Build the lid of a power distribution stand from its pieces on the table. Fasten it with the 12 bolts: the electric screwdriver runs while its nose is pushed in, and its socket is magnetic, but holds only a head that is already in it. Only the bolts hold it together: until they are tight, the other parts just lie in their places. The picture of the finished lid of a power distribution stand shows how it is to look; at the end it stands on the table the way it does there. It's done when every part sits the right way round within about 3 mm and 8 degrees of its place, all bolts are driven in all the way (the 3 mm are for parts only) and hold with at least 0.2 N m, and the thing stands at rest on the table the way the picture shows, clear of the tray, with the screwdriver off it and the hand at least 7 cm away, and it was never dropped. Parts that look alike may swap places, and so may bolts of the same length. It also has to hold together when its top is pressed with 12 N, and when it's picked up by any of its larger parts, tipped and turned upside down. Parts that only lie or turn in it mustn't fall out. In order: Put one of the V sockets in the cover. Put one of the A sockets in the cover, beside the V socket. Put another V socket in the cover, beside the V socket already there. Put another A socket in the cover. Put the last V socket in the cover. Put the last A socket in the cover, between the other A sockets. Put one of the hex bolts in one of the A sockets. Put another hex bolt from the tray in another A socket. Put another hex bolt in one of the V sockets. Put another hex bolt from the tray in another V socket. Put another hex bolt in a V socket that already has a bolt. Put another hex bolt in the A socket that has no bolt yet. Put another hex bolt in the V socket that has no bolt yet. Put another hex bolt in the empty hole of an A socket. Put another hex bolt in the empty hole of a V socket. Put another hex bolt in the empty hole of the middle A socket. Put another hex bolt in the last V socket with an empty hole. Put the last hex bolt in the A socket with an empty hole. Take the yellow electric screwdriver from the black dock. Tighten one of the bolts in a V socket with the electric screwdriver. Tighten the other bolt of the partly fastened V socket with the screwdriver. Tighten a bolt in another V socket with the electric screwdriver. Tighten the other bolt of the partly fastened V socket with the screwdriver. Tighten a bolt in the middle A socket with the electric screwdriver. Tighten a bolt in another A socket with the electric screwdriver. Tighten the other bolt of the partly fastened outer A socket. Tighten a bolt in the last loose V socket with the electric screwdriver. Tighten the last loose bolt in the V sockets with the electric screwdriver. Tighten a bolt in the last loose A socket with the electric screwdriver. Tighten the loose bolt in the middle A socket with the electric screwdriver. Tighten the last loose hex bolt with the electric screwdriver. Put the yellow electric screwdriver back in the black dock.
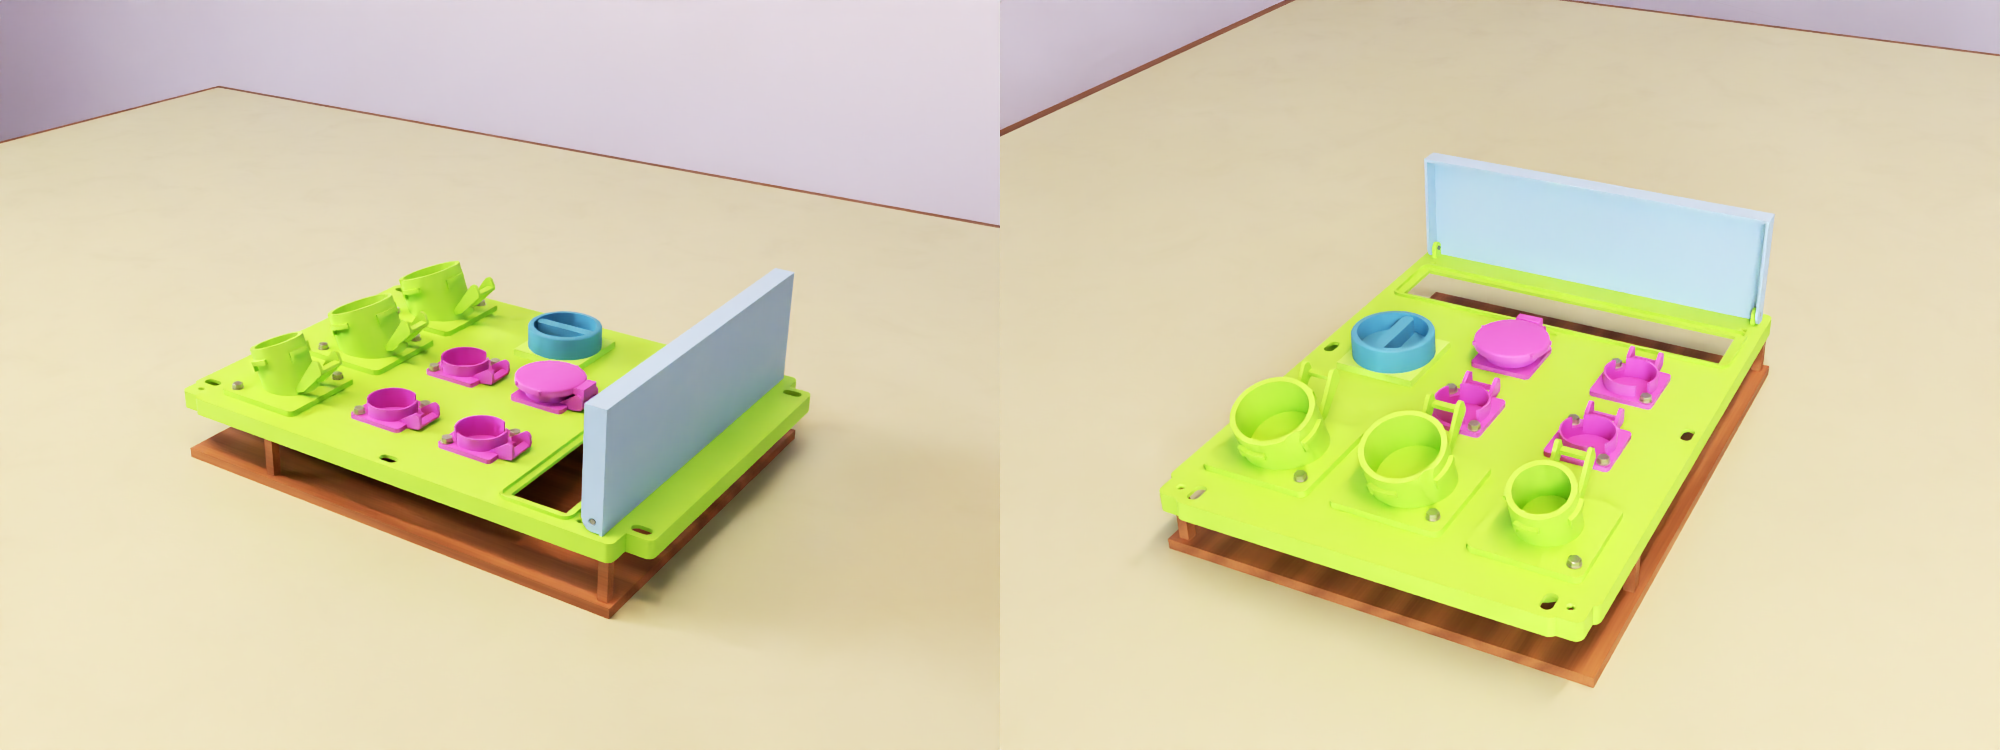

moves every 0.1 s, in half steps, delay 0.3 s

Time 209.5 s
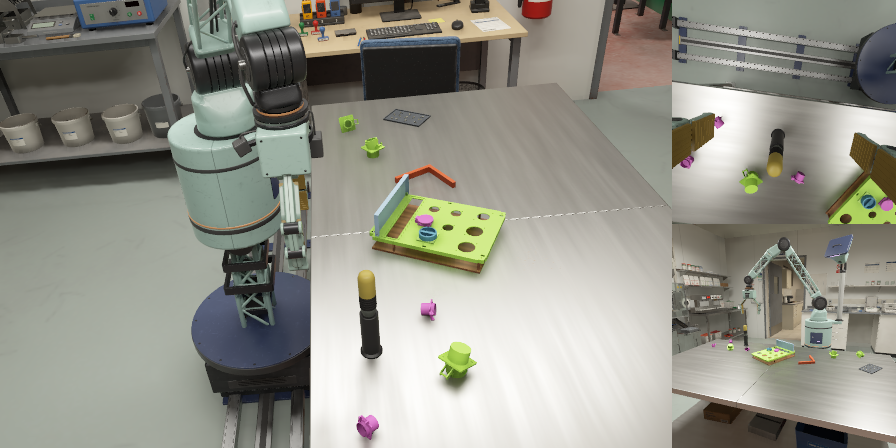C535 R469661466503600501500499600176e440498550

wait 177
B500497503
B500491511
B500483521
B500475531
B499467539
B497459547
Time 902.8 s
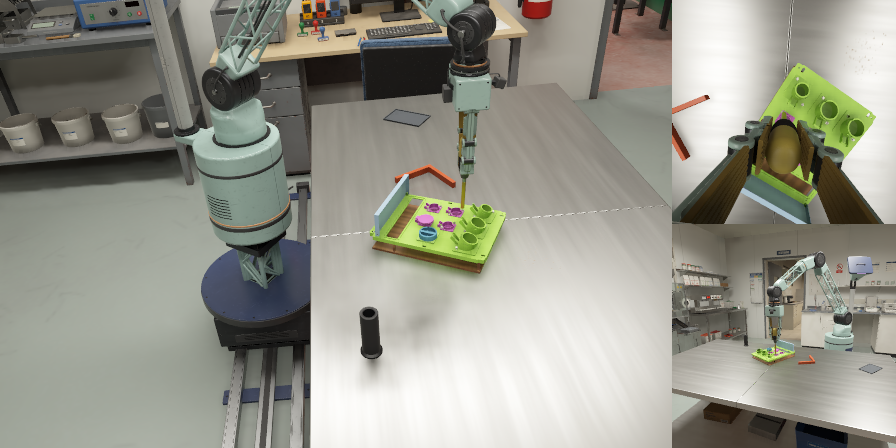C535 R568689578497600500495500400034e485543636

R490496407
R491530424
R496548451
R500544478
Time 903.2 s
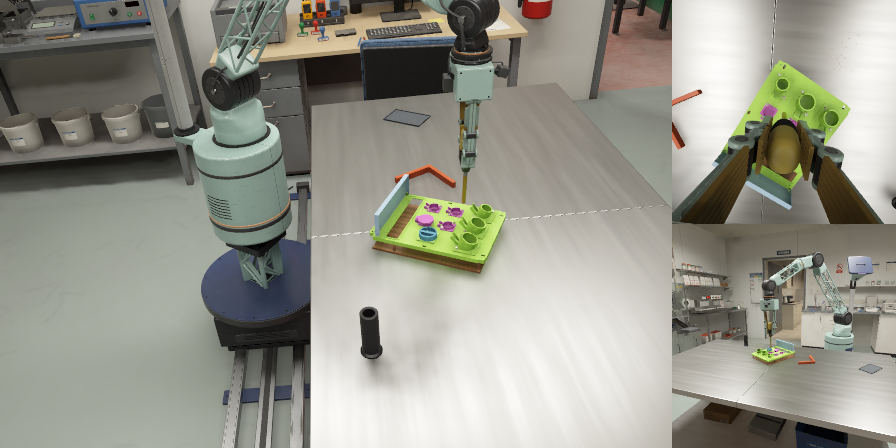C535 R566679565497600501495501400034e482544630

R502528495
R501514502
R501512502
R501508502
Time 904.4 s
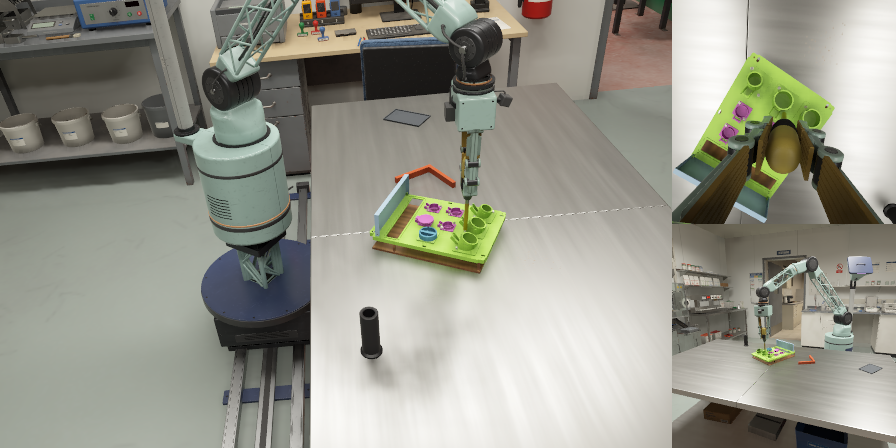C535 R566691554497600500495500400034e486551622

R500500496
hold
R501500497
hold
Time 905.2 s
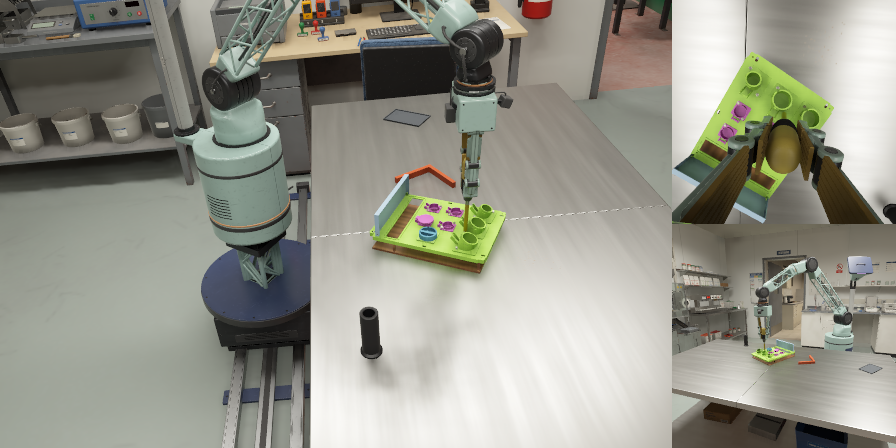C535 R566691553496600500495500400034e486552621

R500502500
R498506501
R500508500
R500510500
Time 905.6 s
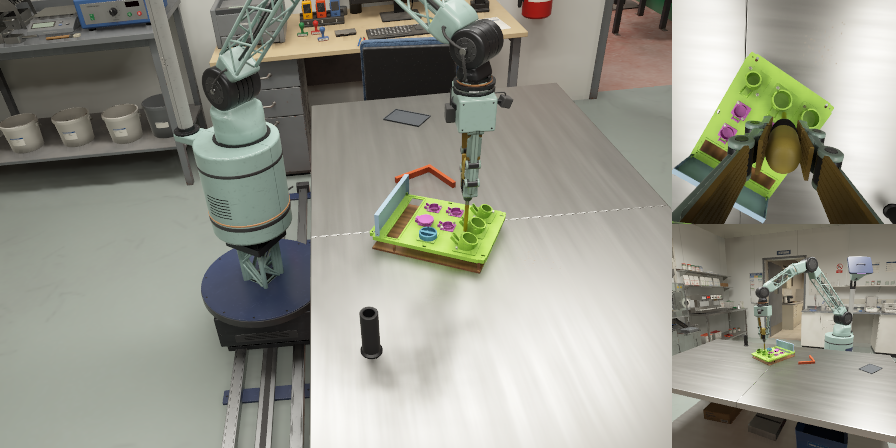C535 R566691553496600500495500400034e486552621

R502512499
R500512500
R500510500
R502512499
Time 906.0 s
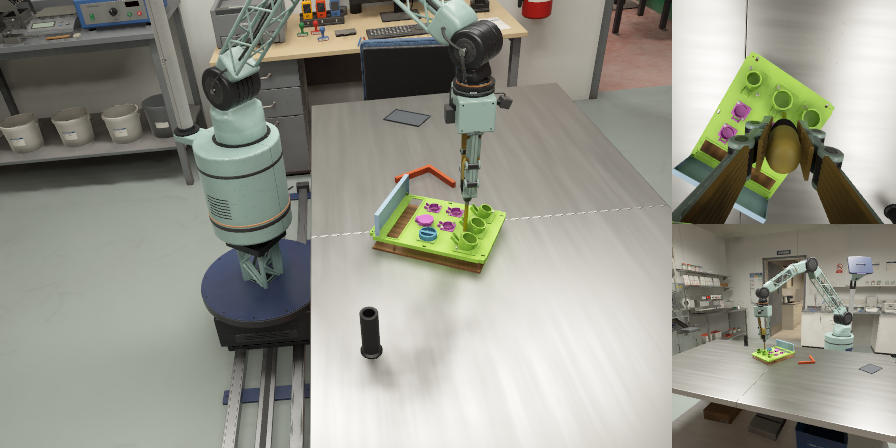C535 R566692553496600501495500400034e486552621

hold
hold
R500514500
hold
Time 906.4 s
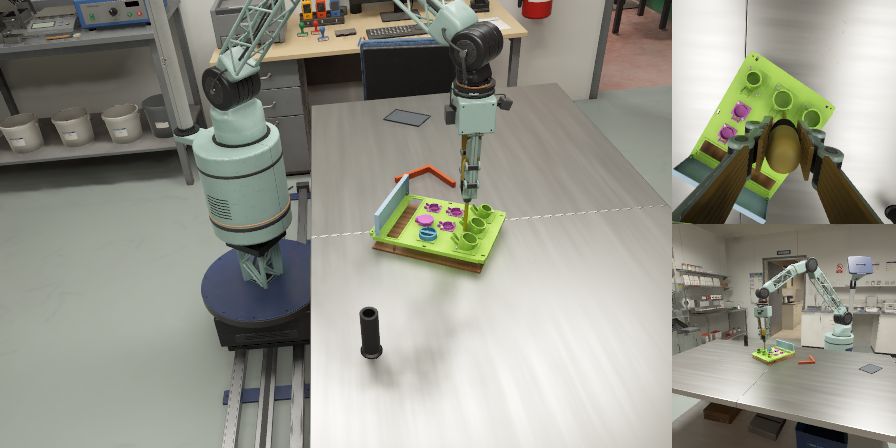C535 R566692554496600501495500400034e487552621

hold
hold
hold
hold
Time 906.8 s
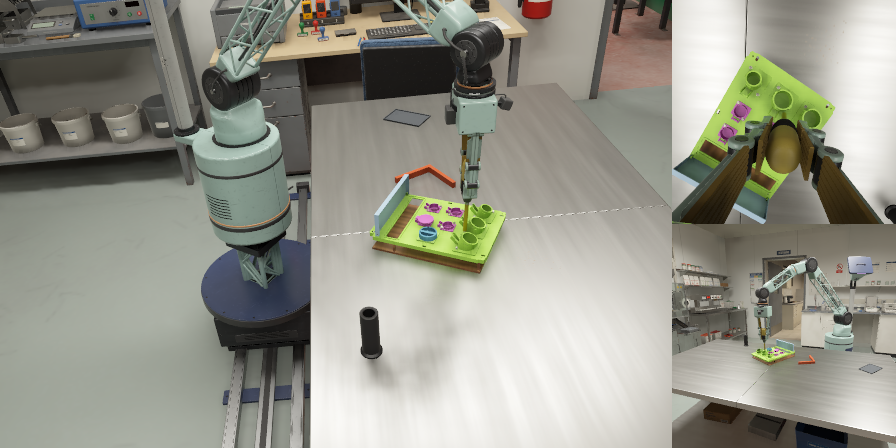C535 R566692554496600501495501400034e487553621

hold
R501512497
R501508497
R501504497
R501504497
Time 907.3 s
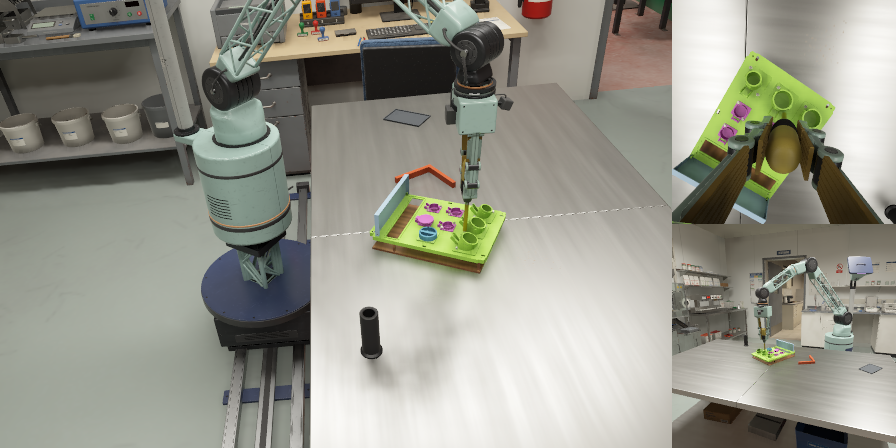C535 R566692554496600501495501400034e487553621

R502506495
hold
hold
hold
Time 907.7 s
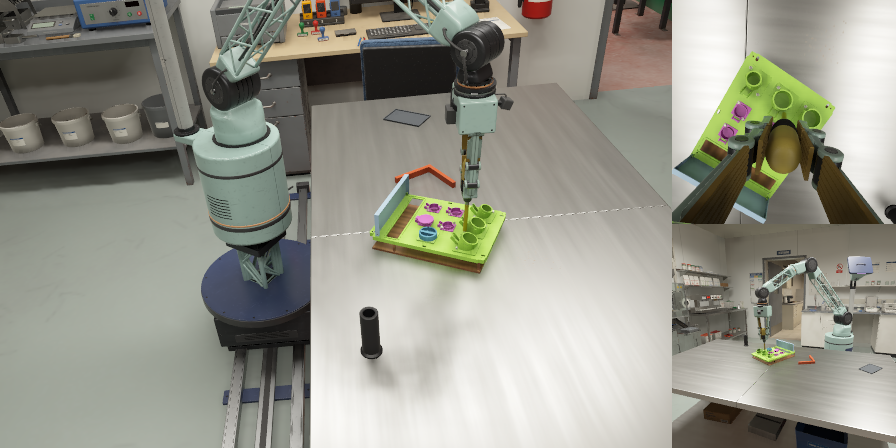C535 R566692553496600501495501400034e487553620

hold
hold
hold
R501506497
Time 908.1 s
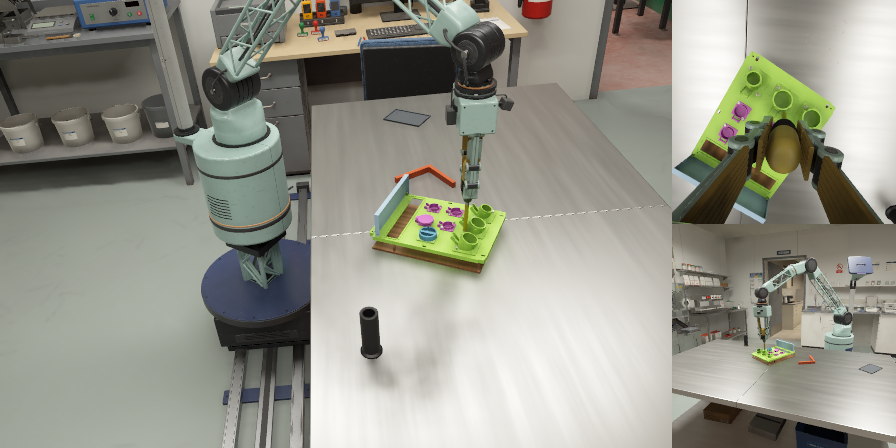C535 R566692553496600502495502400034e487553620

R500506500
R500508500
R498510501
R499512498
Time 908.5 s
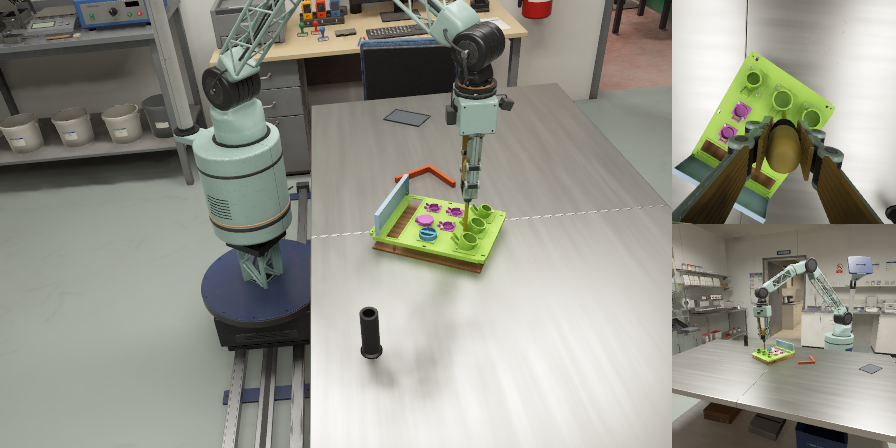C535 R566692553496600502495502400034e487553620

hold
R502512499
hold
R500512500
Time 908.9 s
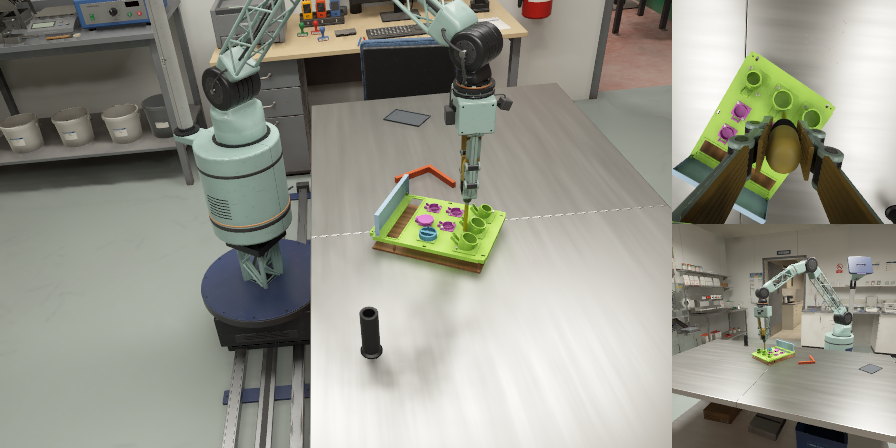C535 R566692553497600501495501400034e486552620

hold
hold
hold
hold
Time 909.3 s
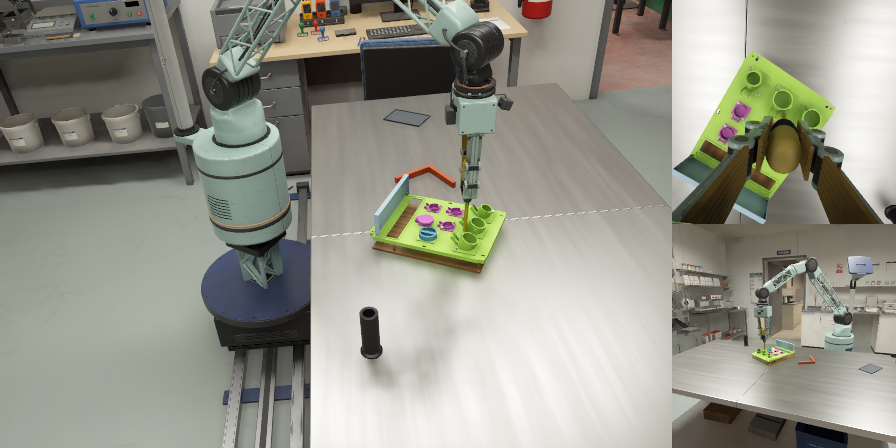C535 R566692554496600501495501400034e487553621

hold
hold
R501508497
R503504496
R502504495
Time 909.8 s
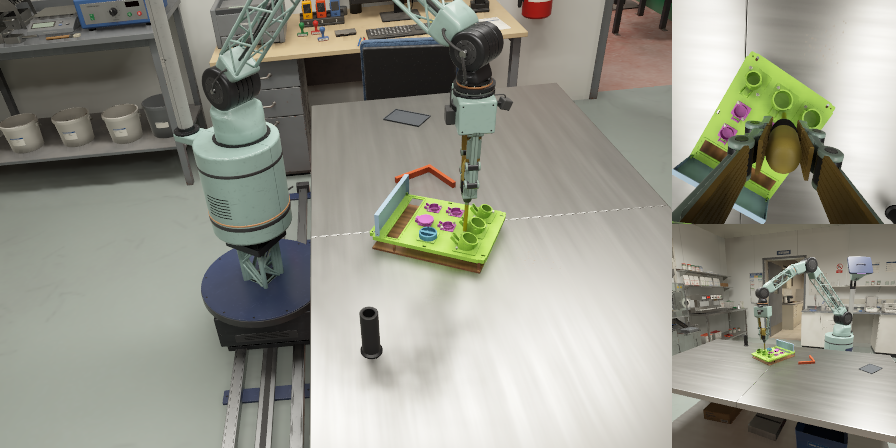C535 R566692553496600501495501400034e487553620

R502506495
hold
R504506496
hold
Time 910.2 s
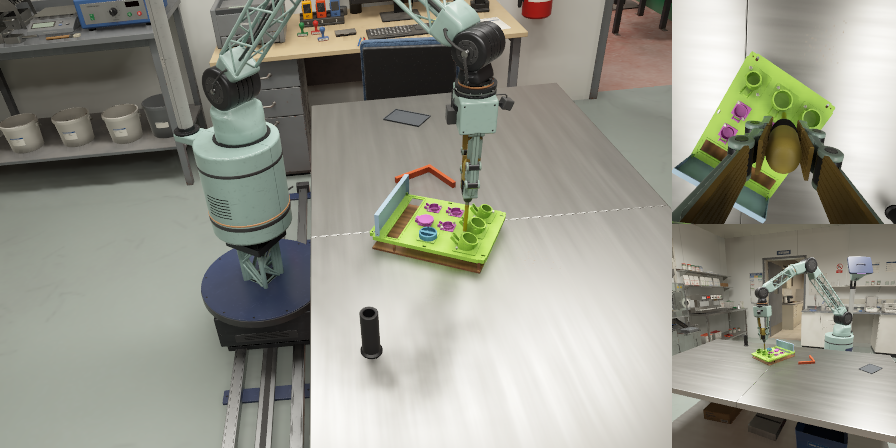C535 R566692553496600502495502400034e487553620

R503506496
hold
hold
R500508500
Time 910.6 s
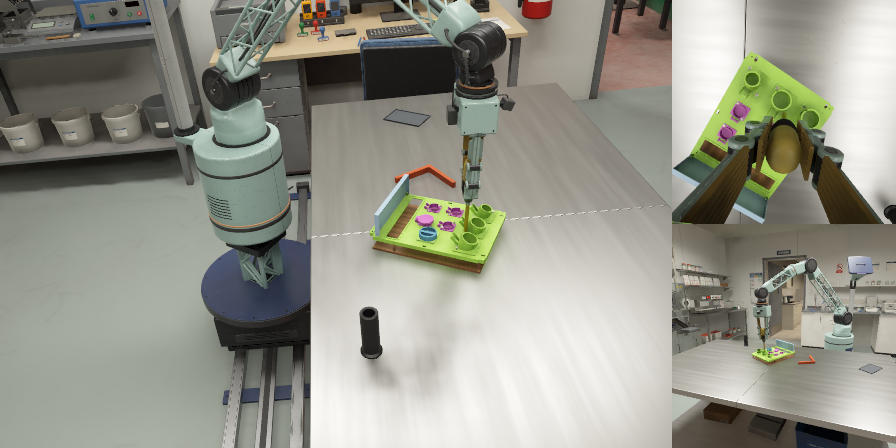C535 R566692553495600501495501400034e487553620

R501508502
R499508503
R499510503
R496510502
